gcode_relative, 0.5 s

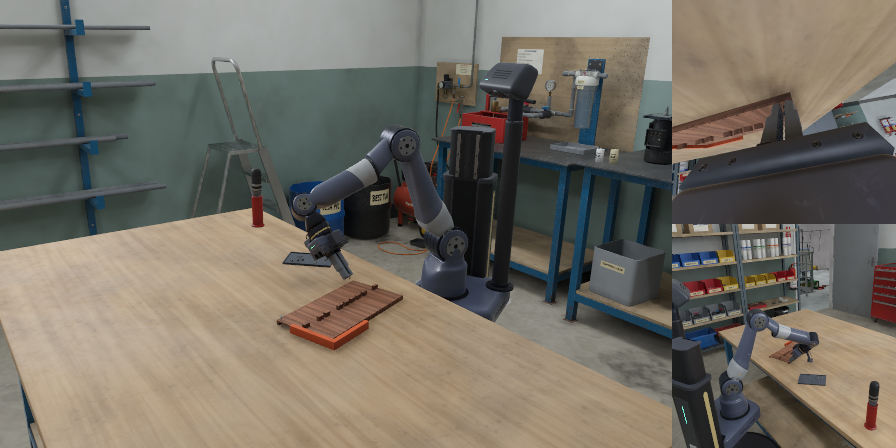R 437 -160 33, 10 66 -74, -99 15 1, 6. Base. Camera 1806 550 660, -84 -46 -30, -48 88 0

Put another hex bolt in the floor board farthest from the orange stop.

G91 G1 X0.0 Y5.4 Z-4.1 A0.0 B0.0 C0.0 S3.9
